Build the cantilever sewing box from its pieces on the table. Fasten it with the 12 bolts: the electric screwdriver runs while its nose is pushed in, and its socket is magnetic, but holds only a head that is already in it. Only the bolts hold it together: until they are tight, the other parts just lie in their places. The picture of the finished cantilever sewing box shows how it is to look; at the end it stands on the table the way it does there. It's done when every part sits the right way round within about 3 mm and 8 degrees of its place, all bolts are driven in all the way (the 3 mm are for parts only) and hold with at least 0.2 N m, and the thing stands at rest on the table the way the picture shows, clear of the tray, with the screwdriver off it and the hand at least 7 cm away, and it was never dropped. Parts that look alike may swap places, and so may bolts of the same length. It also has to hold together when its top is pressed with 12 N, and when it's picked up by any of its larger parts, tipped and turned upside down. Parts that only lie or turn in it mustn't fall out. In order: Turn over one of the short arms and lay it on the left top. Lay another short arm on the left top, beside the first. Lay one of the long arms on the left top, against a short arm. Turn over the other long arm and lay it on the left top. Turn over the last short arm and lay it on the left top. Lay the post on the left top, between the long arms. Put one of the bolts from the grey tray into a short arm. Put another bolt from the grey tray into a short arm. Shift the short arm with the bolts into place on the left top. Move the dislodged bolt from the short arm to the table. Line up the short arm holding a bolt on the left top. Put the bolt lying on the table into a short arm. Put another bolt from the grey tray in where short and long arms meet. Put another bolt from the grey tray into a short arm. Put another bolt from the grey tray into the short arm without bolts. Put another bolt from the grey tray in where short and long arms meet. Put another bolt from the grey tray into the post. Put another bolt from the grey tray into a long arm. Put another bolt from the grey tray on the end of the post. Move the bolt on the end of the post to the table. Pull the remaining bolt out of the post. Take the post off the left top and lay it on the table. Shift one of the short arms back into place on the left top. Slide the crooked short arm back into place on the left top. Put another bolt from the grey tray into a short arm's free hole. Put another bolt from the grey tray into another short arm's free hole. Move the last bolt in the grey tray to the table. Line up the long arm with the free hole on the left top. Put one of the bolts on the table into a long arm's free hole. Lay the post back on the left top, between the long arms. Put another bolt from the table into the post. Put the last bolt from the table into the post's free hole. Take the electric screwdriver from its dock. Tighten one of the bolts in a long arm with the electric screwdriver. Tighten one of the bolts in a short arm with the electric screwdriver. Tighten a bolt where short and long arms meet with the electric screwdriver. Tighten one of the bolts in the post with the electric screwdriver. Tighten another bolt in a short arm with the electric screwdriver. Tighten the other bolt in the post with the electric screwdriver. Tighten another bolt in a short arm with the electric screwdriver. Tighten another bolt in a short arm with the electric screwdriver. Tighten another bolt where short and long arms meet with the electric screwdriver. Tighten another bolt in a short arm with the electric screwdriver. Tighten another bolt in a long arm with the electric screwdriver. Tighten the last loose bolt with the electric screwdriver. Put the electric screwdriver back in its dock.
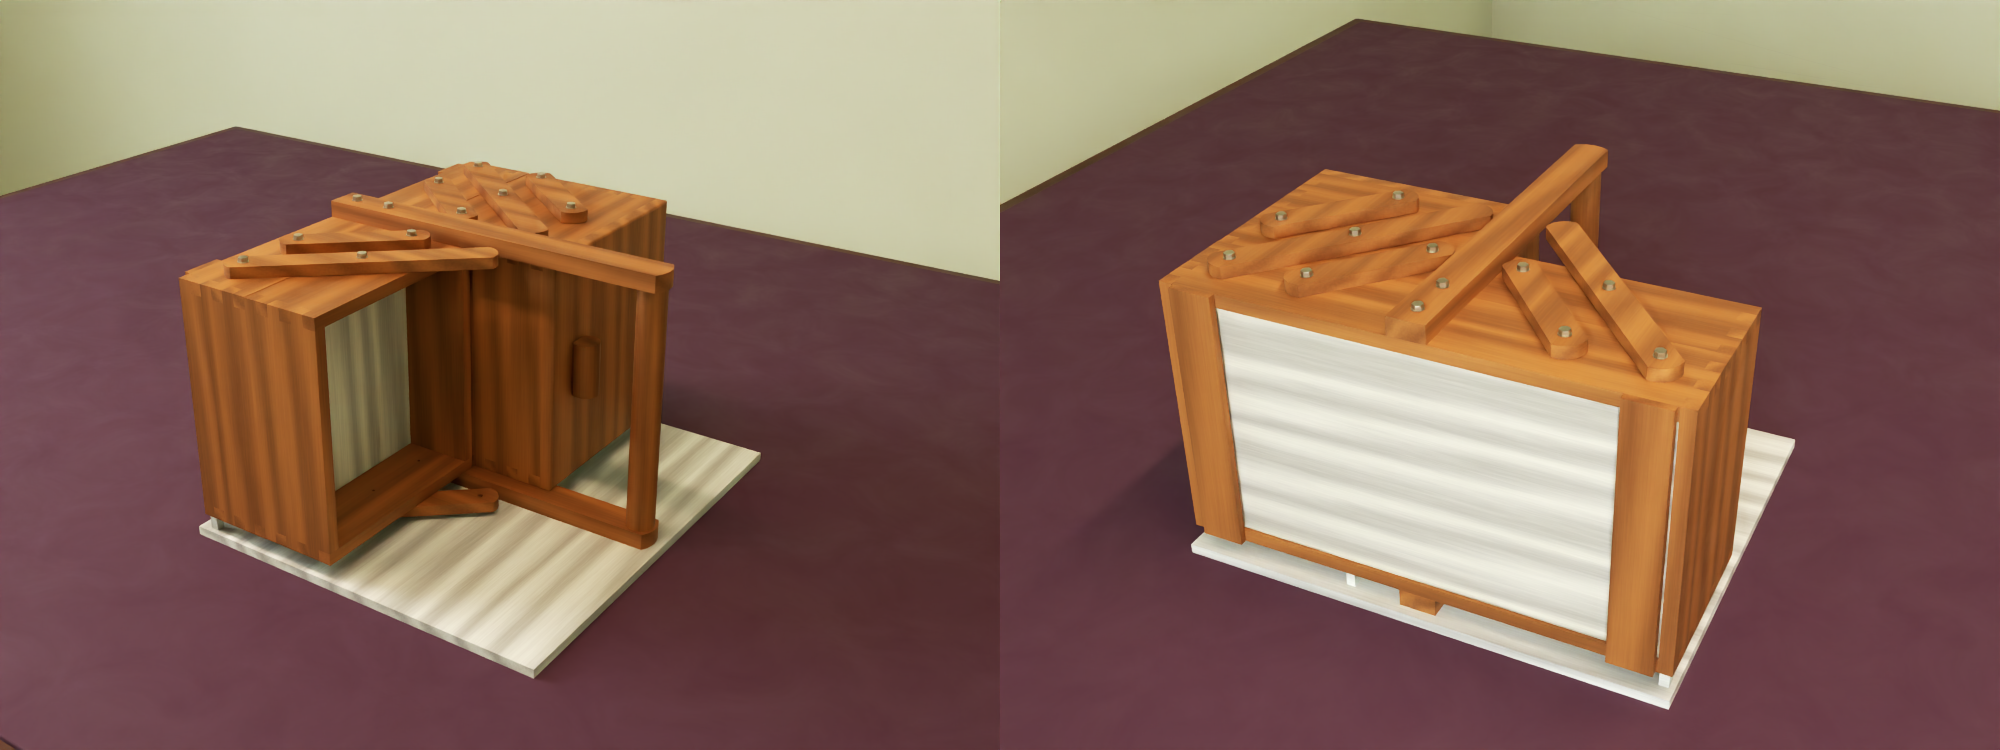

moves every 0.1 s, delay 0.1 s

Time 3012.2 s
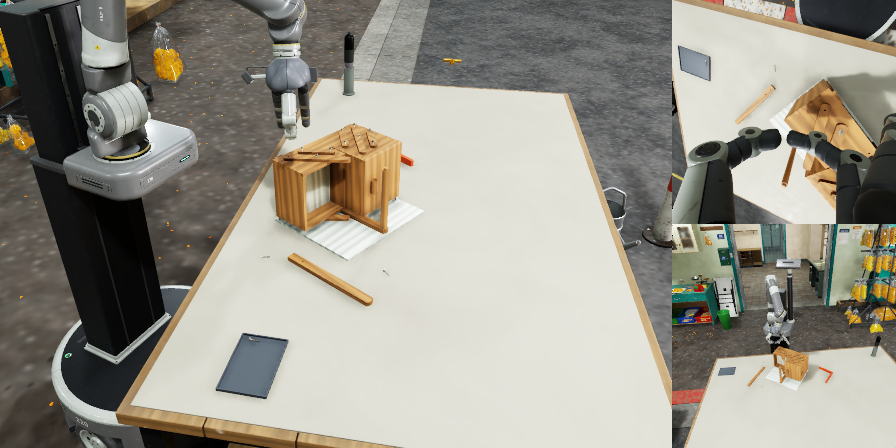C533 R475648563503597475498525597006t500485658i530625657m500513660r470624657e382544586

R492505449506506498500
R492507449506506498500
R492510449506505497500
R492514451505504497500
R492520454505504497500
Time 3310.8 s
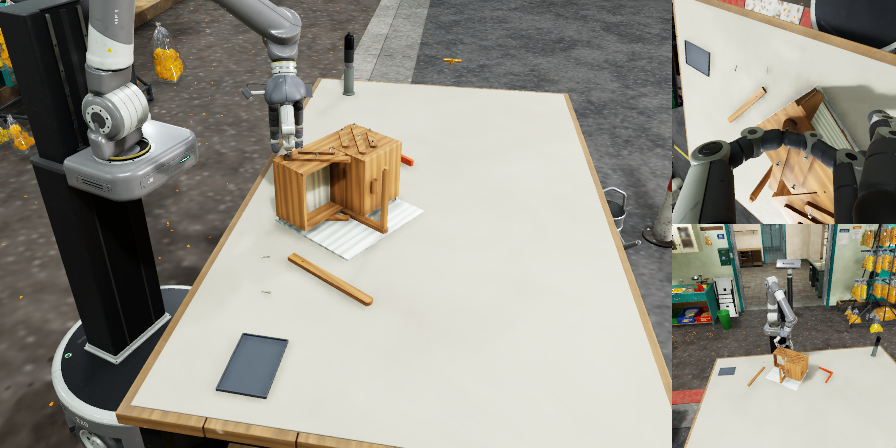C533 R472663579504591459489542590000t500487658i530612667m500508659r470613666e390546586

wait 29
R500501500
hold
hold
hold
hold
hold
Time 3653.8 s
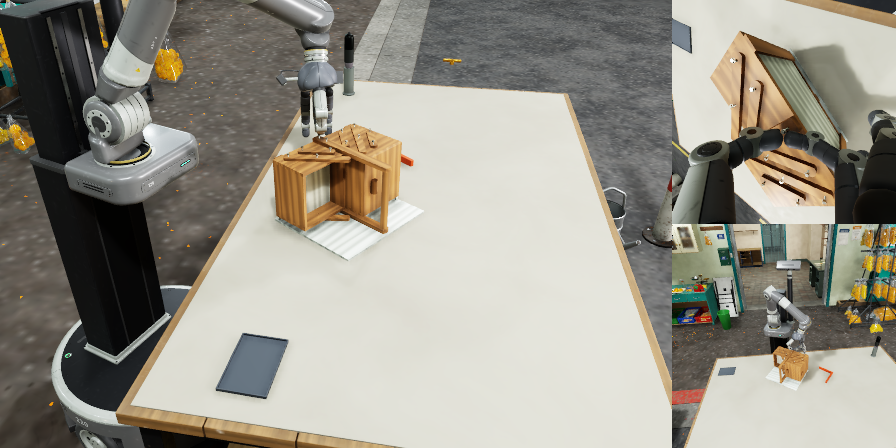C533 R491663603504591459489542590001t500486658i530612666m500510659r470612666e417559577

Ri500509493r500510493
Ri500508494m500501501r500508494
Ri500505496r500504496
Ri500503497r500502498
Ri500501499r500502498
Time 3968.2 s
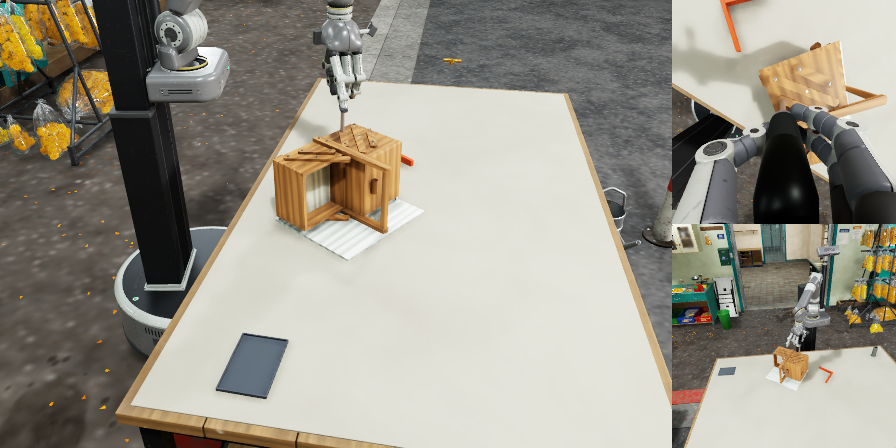C533 R504638610499600498542499409018t500477675i530516678m500518677r470595676e434535673

R501493500
R501488499
R502484498
R505486494
R511491488
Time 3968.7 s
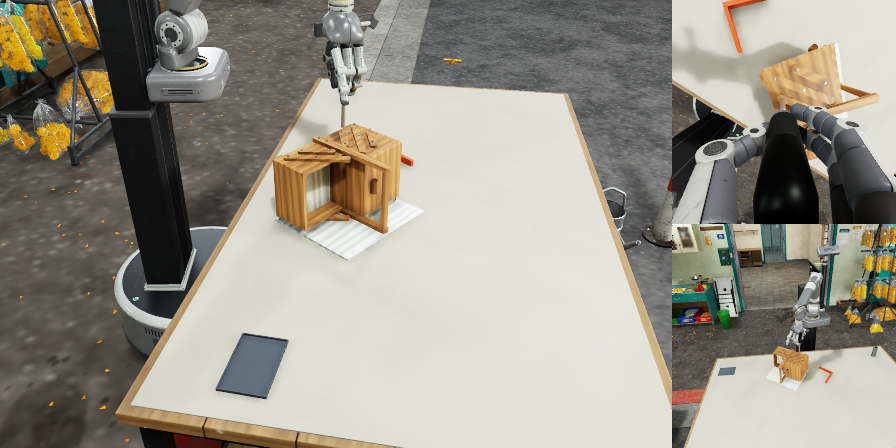C533 R505632610499600498542499409018t500477675i530516678m500518677r470595676e433535673

R516496483
R517500481501500499500
R513502485
R508502491
R503501497
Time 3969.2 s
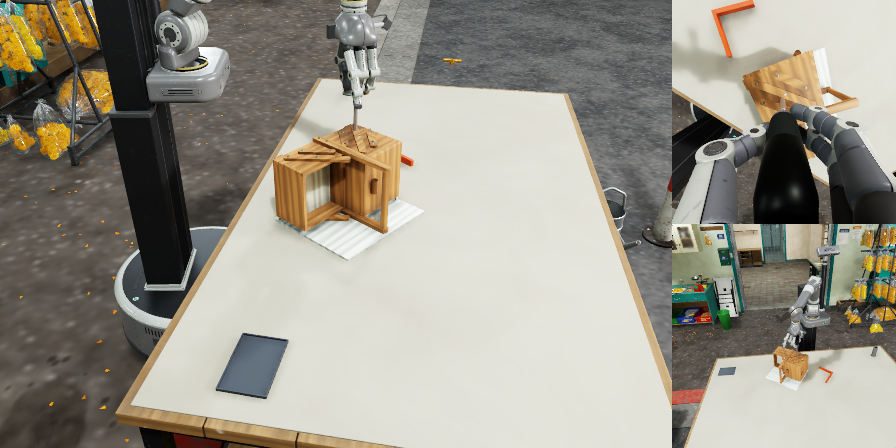C533 R512632601500600499542500409018t500477675i530516678m500518677r470595676e441540668

hold
hold
R500499500
hold
hold
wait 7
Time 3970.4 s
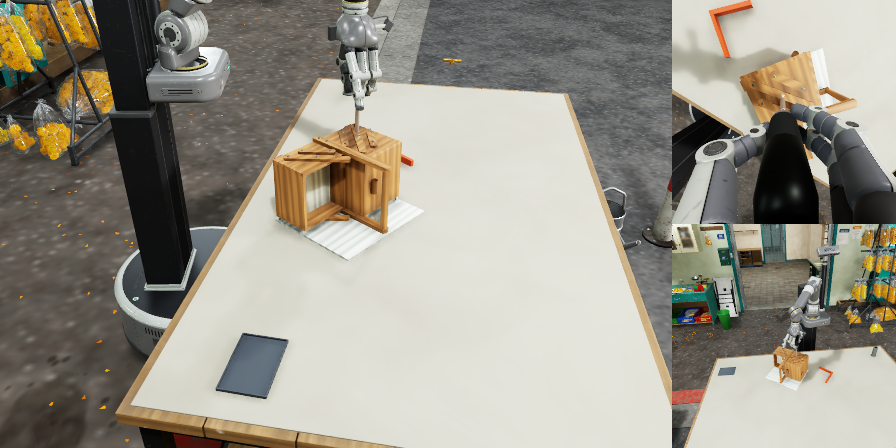C533 R513632601500600499542499409018t500477675i530516678m500518677r470595676e441541667

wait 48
Ri500482492
hold
hold
hold
hold
hold
hold
hold
hold
hold
hold
hold
hold
hold
hold
hold
hold
hold
hold
hold
hold
hold
hold
hold
hold
R501499501
R504501502
R506503502
R504504501
R501503501
R499502501
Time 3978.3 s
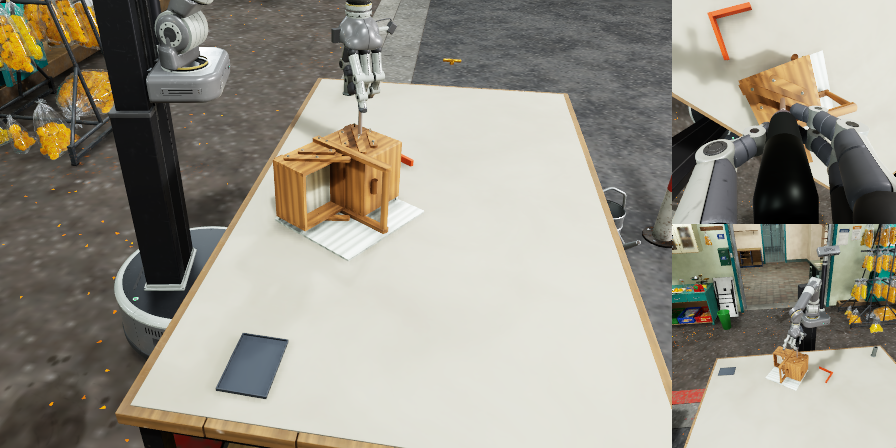C533 R515634601500600499542499409018t500477675i530516678m500518677r470595676e443542667

R499501500
R498501500
R498502500
hold
hold
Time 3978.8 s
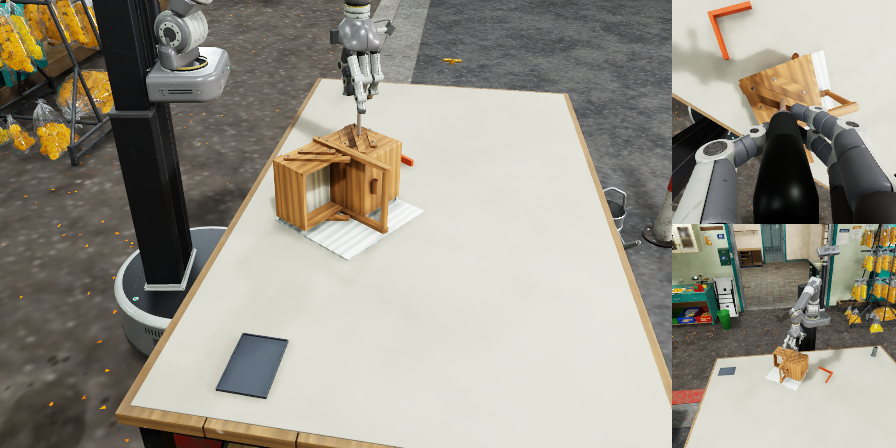C533 R514634601500600499542499409018t500477675i530516678m500518677r470595676e443542667

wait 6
R500503500
R499503500
R499504500
hold
hold
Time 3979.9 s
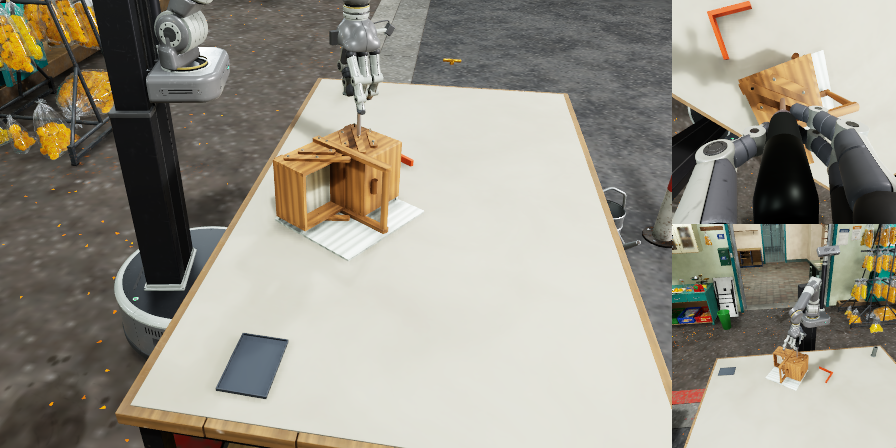C533 R514635601501600499542499409018t500477675i530516678m500518677r470595676e442542667

R500504500
hold
R501504501
hold
R499504500
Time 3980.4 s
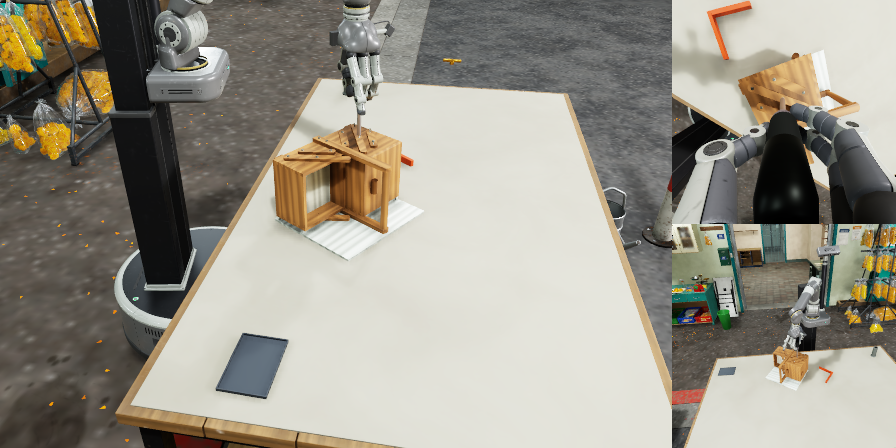C533 R514635601501600499542499409018t500477675i530516678m500518677r470595676e443542667

R499504500
R500505500
hold
hold
hold
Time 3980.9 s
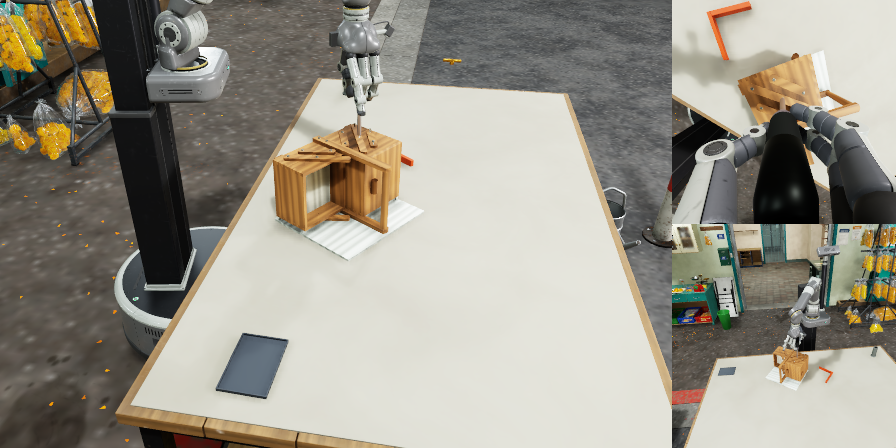C533 R514636601501600499542499409018t500477675i530516678m500518677r470595676e442542667

hold
hold
R499505500
hold
hold
hold
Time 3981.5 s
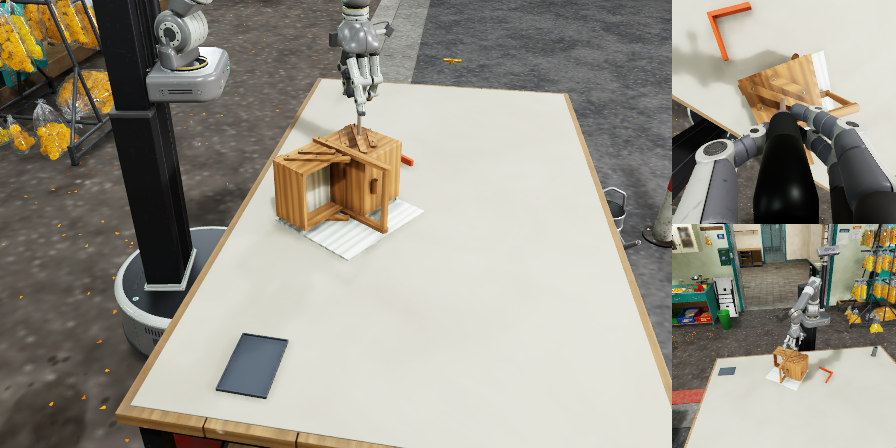C533 R514636601501600499542499409018t500477675i530516678m500518677r470595676e442542667

hold
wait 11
R500505500
hold
hold
hold
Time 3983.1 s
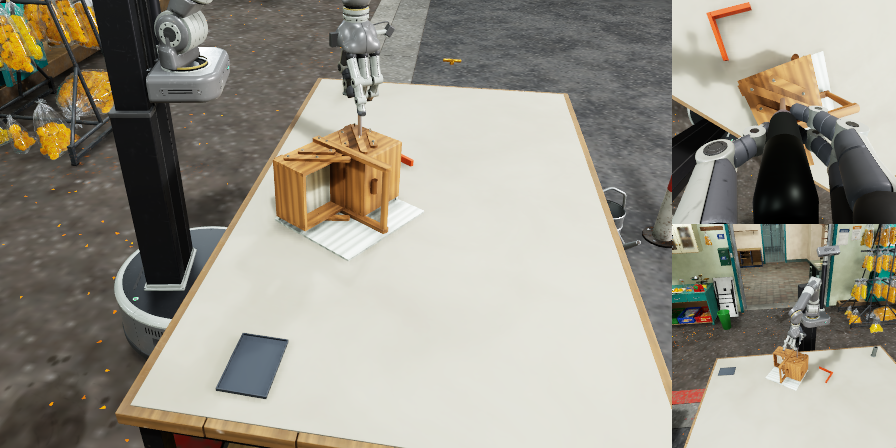C533 R514636601502600499542499409018t500477675i530516678m500518677r470595676e442542667

hold
hold
R499505500
hold
hold
hold
hold
hold
hold
R499506500
hold
R499505500
hold
hold
R499506500
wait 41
R499507500
hold
R499506500
hold
hold
hold
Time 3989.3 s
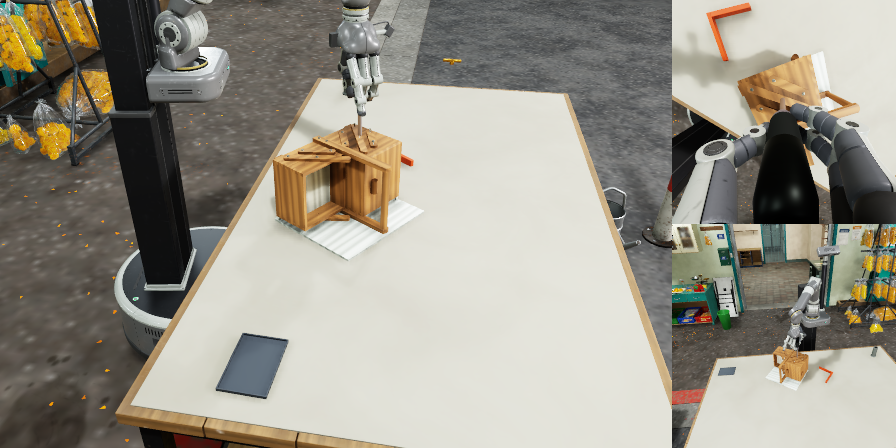C533 R514636601502600499542499409018t500477675i530516677m500518677r470595676e442542667

hold
hold
hold
hold
hold
hold
hold
Ri500483493
Rt500522490
R499507500
hold
R499506500
hold
Ri500482493
hold
hold
hold
hold
hold
hold
hold
hold
hold
hold
hold
hold
hold
hold
hold
hold
R499505500
hold
R499506500
hold
hold
hold
hold
hold
hold
hold
hold
hold
hold
hold
hold
hold
hold
hold
hold
hold
hold
Rt500522491
hold
hold
hold
hold
hold
hold
hold
hold
hold
hold
hold
hold
hold
Rm500484494
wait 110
R499505499
R499504499
R499503500
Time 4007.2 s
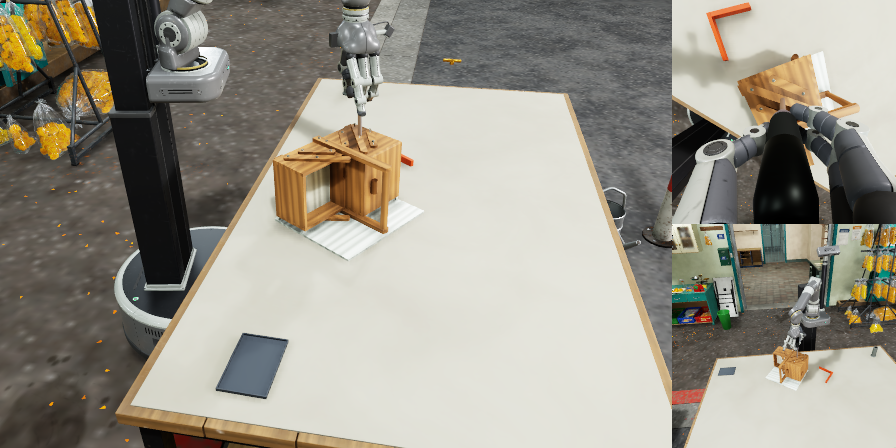C533 R514636601502600499542499409017t500477675i530516678m500518677r470595676e442542667

R499502500
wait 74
Rm500484493
hold
hold
hold
hold
hold
hold
hold
hold
hold
hold
hold
hold
hold
hold
hold
hold
hold
hold
hold
hold
hold
hold
hold
hold
hold
hold
hold
hold
hold
hold
hold
hold
hold
hold
hold
hold
hold
hold
hold
hold
hold
hold
hold
hold
hold
hold
hold
hold
hold
hold
hold
hold
hold
hold
hold
hold
hold
hold
hold
hold
hold
hold
hold
hold
hold
hold
hold
hold
hold
hold
hold
hold
hold
R499504500
R499505499
R499506499
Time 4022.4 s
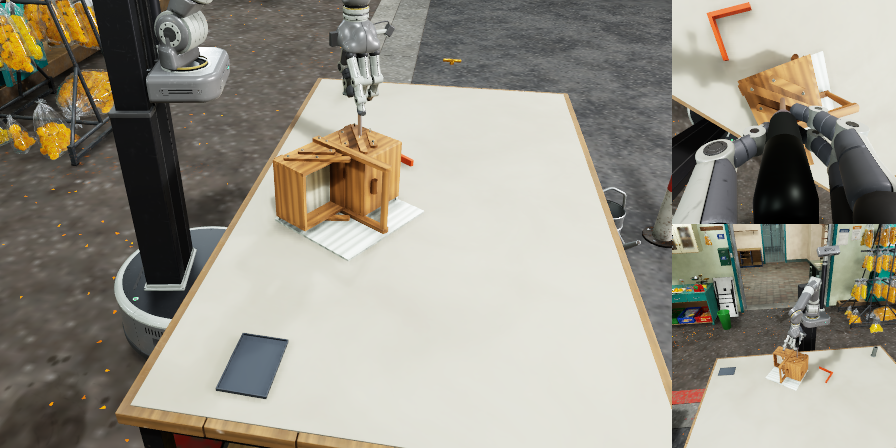C533 R514635601502600499542499409017t500477675i530516678m500518677r470595676e442542667

hold
R498504500
hold
hold
R498504500
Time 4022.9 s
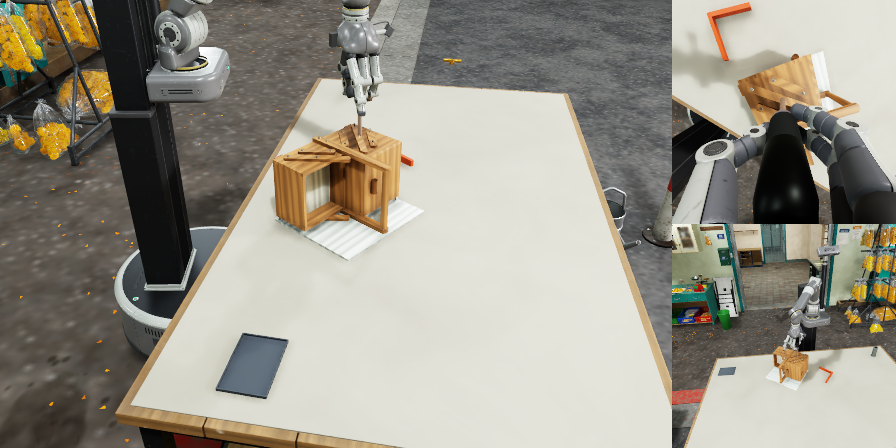C533 R514636601502600499542499409017t500477675i530516678m500518677r470595676e442542667

hold
R497504500i500482492
hold
hold
R498504499
hold
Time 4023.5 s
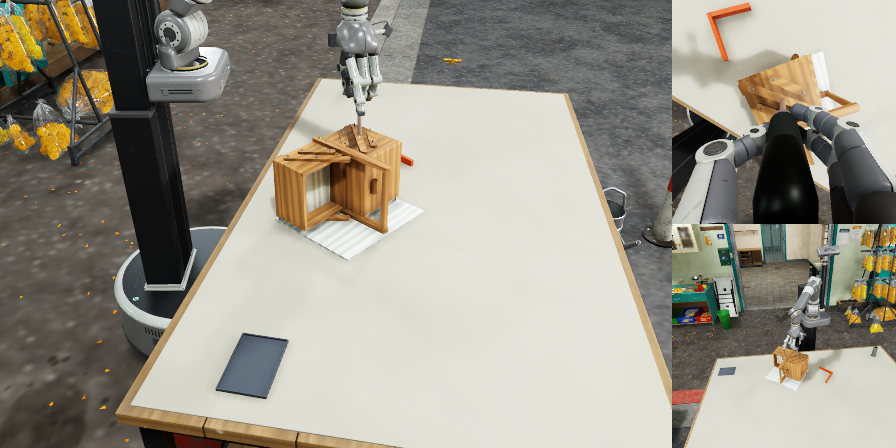C533 R514636601502600499542498409017t500477675i530516677m500518677r470595676e442541667

hold
R497504499
hold
hold
R498504500
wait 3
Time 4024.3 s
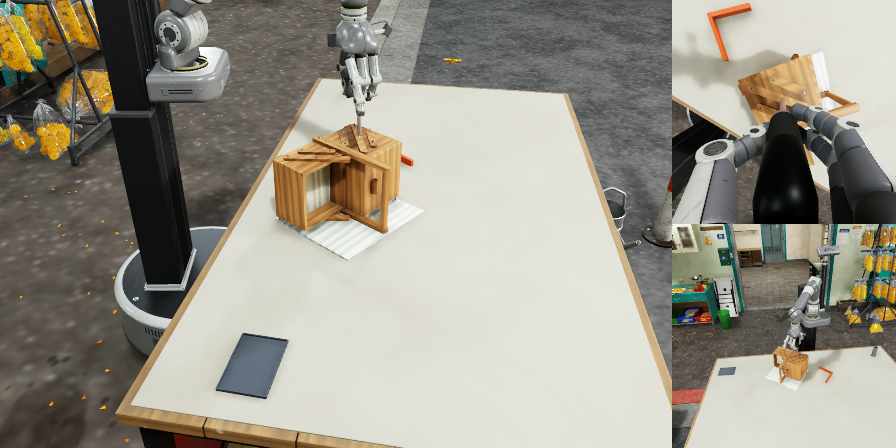C533 R513636601502600499542498409017t500477675i530516677m500518677r470595676e441541667

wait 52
Rm500485494
hold
hold
hold
hold
hold
hold
hold
hold
Ri500482493
hold
hold
hold
hold
hold
hold
hold
hold
hold
hold
hold
hold
hold
hold
hold
hold
hold
hold
hold
hold
hold
hold
hold
hold
hold
hold
hold
hold
hold
hold
hold
hold
hold
hold
hold
hold
hold
hold
hold
hold
hold
hold
hold
hold
R498503499
hold
hold
R499503499
hold
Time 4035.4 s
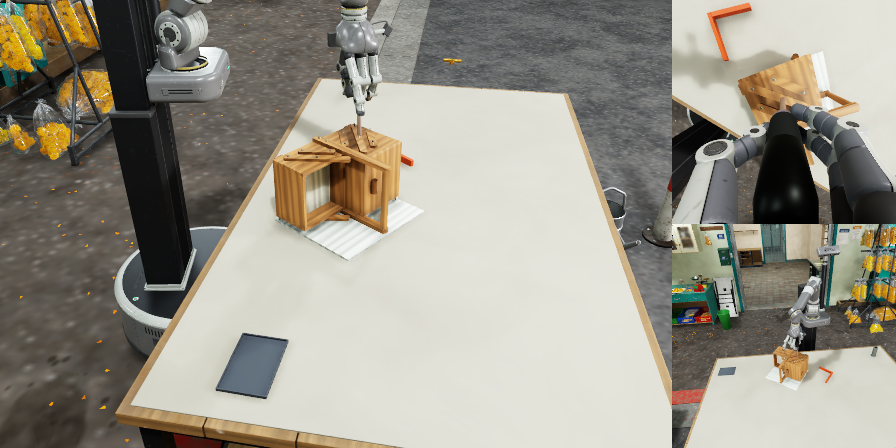C533 R513635601502600499542498409017t500477675i530516677m500518677r470595676e441541667

R499503500
hold
R499502500
hold
hold
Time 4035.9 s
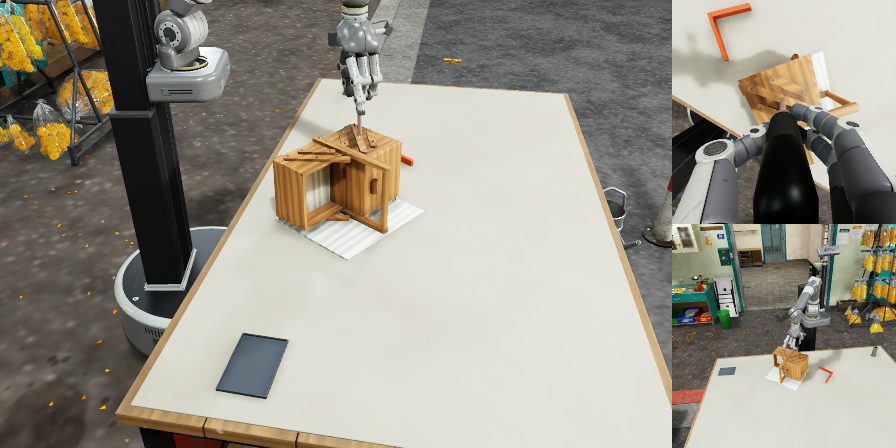C533 R514635601502600499542499409017t500477675i530516677m500518677r470595676e442541667

R499503500
hold
hold
hold
hold
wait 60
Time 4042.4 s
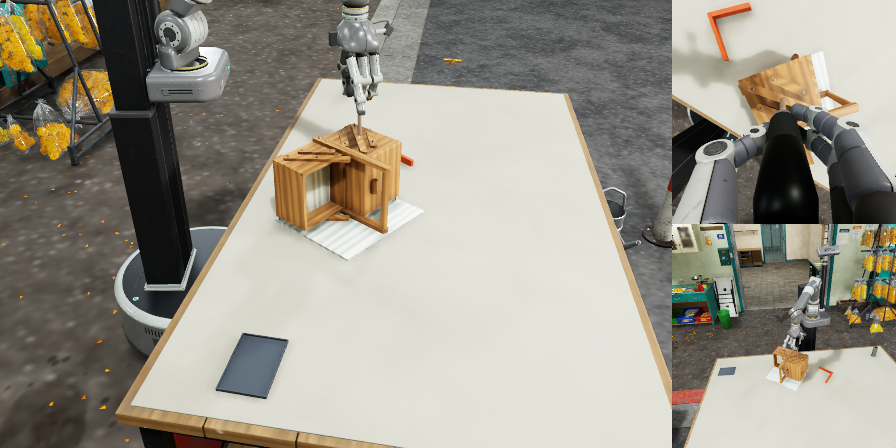C533 R514635601502600499542499409017t500477675i530516677m500518677r470595676e442541667

hold
hold
hold
hold
hold
hold
hold
hold
hold
hold
hold
hold
hold
hold
hold
hold
hold
hold
hold
hold
hold
hold
hold
hold
hold
hold
R499502500
hold
hold
hold
R499502500
hold
R499501500
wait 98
Ri500482492
hold
hold
hold
hold
hold
R499501500
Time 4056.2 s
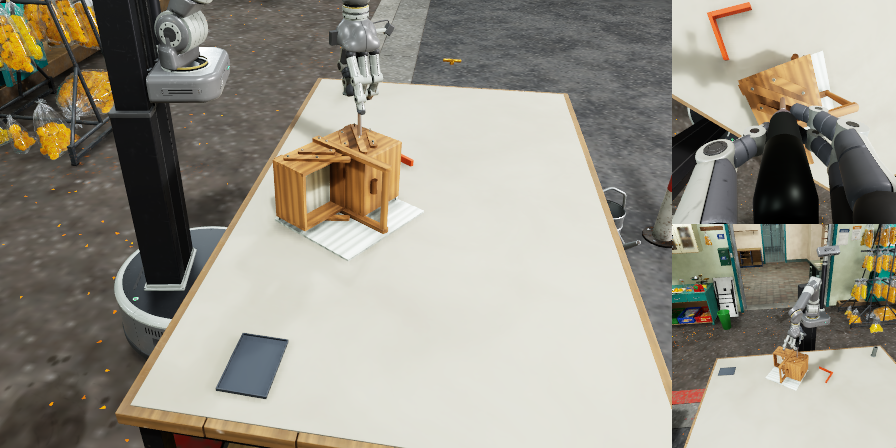C533 R514635601501600499542499409017t500477675i530516677m500518677r470595676e442542667

hold
R499500500
R500500500
R500500500
hold
R500499500
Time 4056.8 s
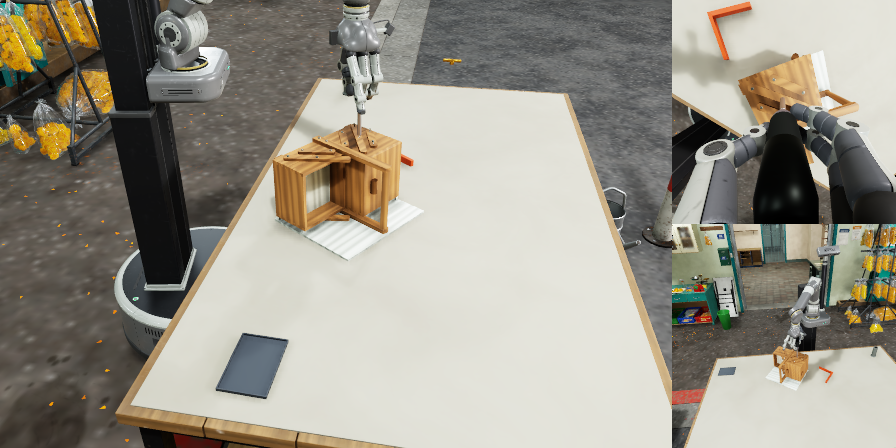C533 R514635601501600499542499409017t500477675i530516677m500518677r470595676e442542667

R499499499
hold
R500499500
hold
R500499500
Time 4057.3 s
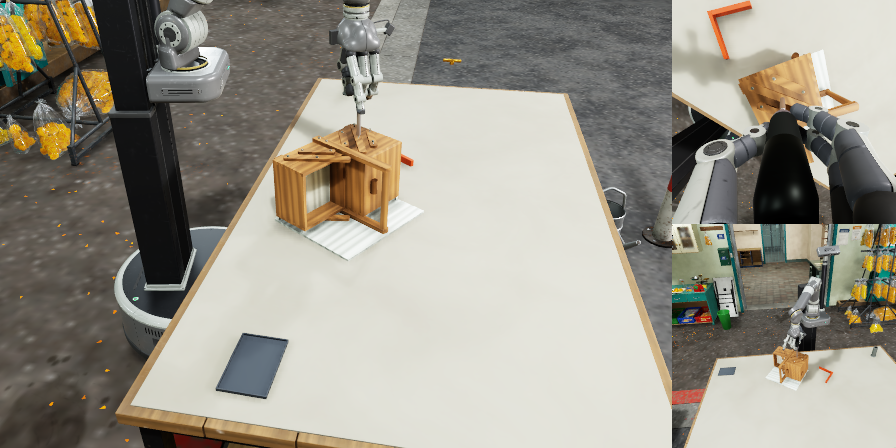C533 R514634601500600499542499409017t500477675i530516677m500518677r470595676e442542667

hold
hold
hold
hold
hold
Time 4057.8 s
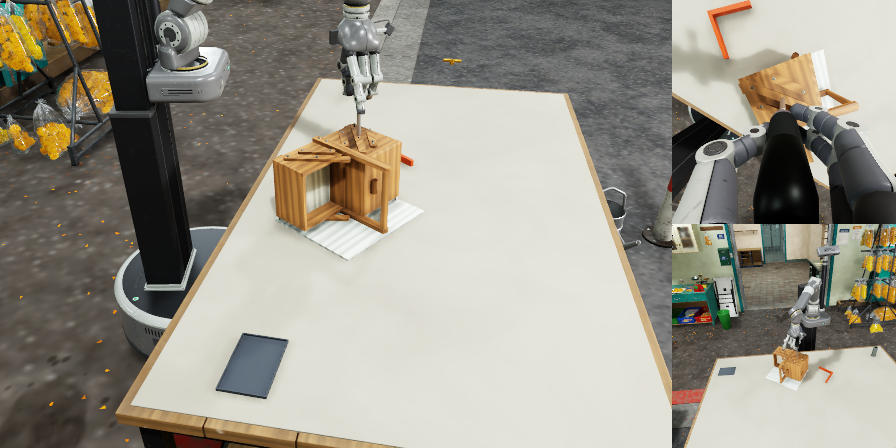C533 R514634601500600499542499409017t500477675i530516677m500518677r470595676e442542667

hold
hold
hold
hold
hold
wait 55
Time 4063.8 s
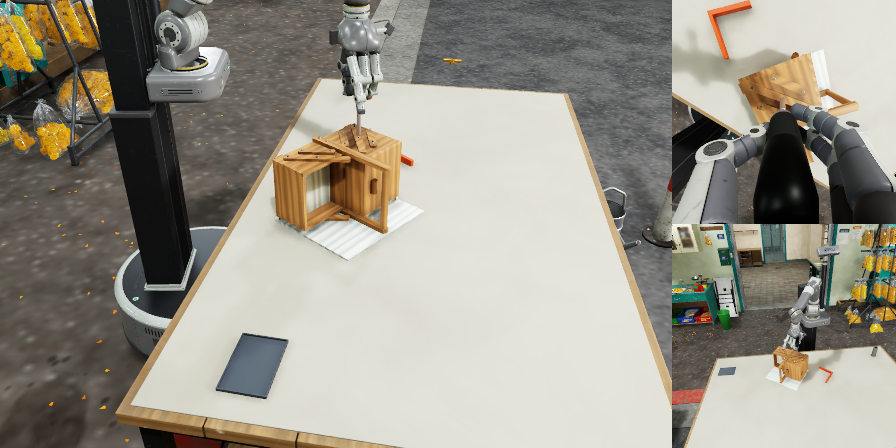C533 R514634601500600499542499409017t500477675i530516677m500518677r470595676e442542667

hold
hold
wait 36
R500497500
R499494500
R498490500499500500500
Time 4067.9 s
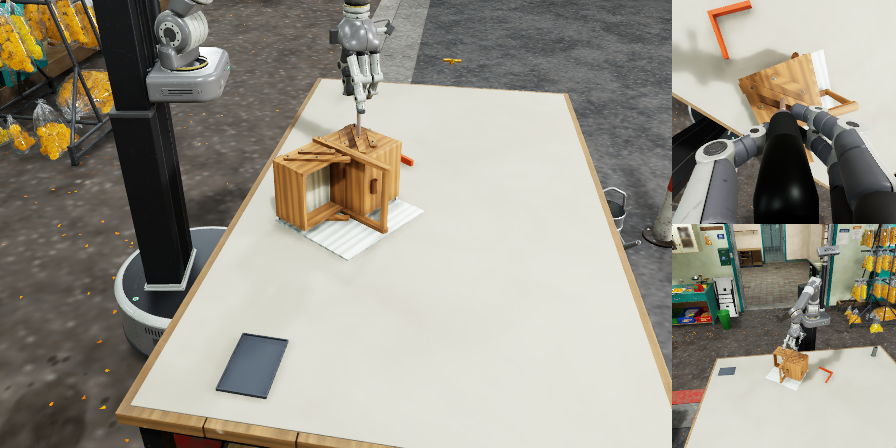C533 R514634601500600499542499409017t500477675i530516677m500518677r470595676e442542667

R497492500
R496496500499500501500
hold
R499499500
hold
hold
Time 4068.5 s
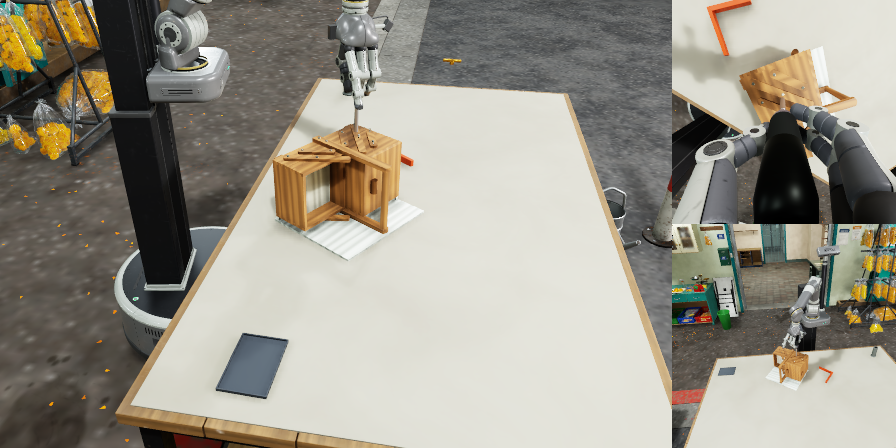C533 R512632601499600497542498409017t500477675i530516677m500518677r470595676e441541668

hold
hold
hold
hold
hold
hold
hold
hold
hold
hold
hold
hold
hold
hold
hold
hold
hold
hold
hold
hold
hold
hold
hold
hold
hold
hold
hold
hold
hold
hold
hold
Rt500522490
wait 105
R502500501
R506502502
R506503502
R503503502
R500502501
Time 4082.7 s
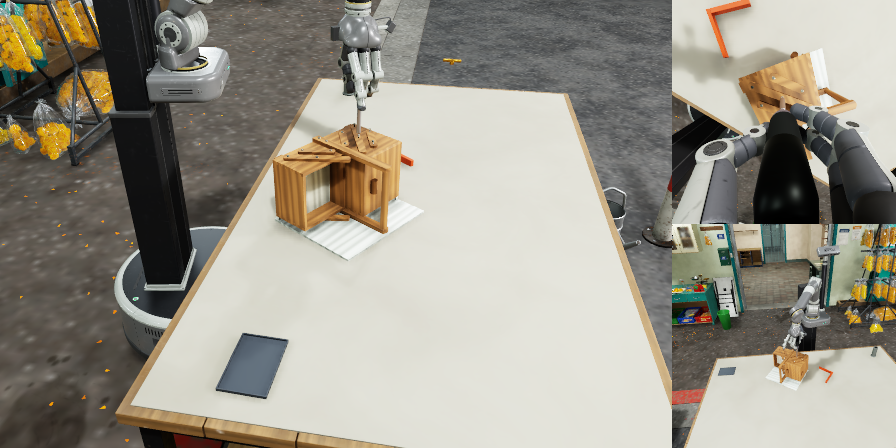C533 R514633601499600497542498409017t500477675i530516677m500518677r470595676e443542668

hold
R500500500
hold
hold
hold
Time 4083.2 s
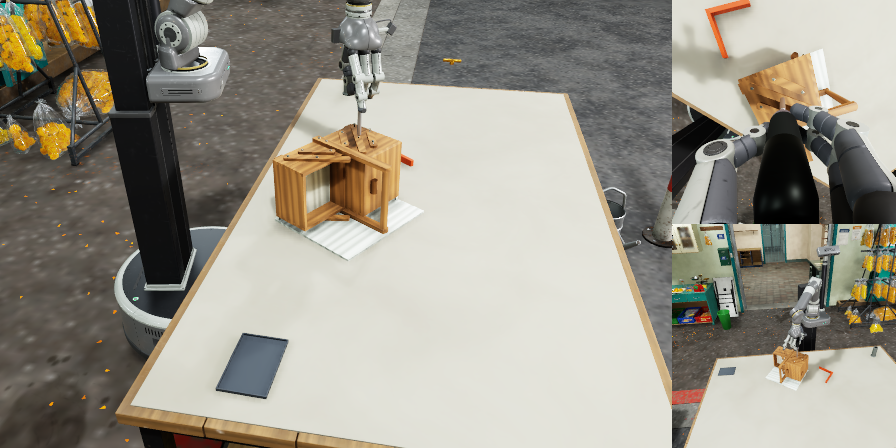C533 R515634601499600497542498409017t500477675i530516677m500518677r470595676e443542668

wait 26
R499499501
R499500501
R500500500
R500500500
hold
hold
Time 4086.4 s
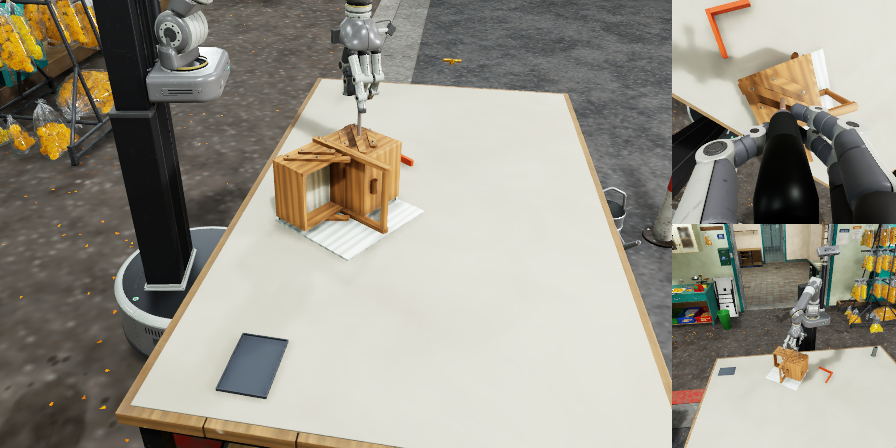C533 R514634602499600497542498409017t500477675i530516677m500518677r470595676e443542668

hold
R499500500
R498500500
hold
R498500501500500500500
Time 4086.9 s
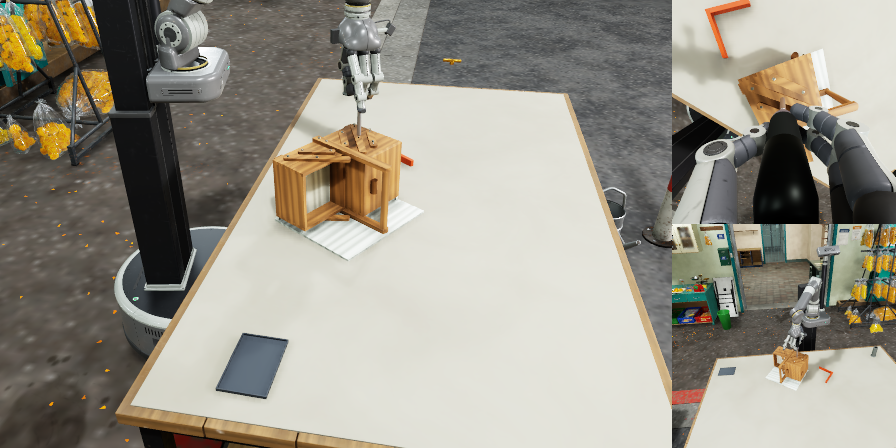C533 R514634602500600497542498409017t500477675i530516677m500518677r470595676e443542668

hold
hold
R500500500
hold
hold
